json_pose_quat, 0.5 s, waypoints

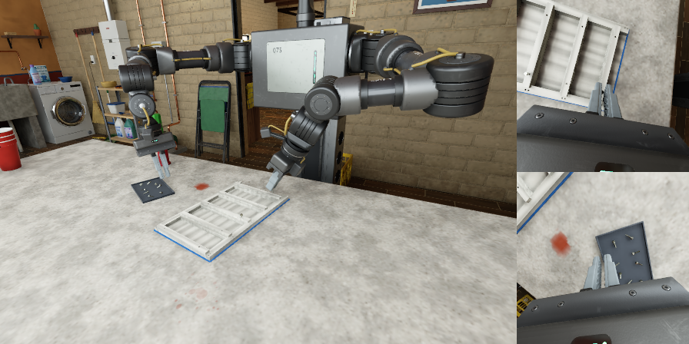R 554 -227 55, 0 21 -98, 90 -42 -9, 8. L 441 95 49, 0 -50 -87, -100 1 0, 6. Base. Camera 1031 457 388, -75 -52 -40, -56 83 -3
{"right": {"position": [0.554, -0.227, 0.055], "rotation": [0.089, -0.841, -0.531, -0.058], "gripper": 0.008}, "left": {"position": [0.441, 0.095, 0.049], "rotation": [0.182, 0.680, -0.686, 0.183], "gripper": 0.006}, "base": [0.000, 0.000, 0.000]}

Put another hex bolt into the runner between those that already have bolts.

{"right": {"position": [0.567, -0.253, 0.047], "rotation": [0.020, -0.990, -0.141, -0.005], "gripper": 0.009}, "left": {"position": [0.441, 0.095, 0.048], "gripper": 0.000}}
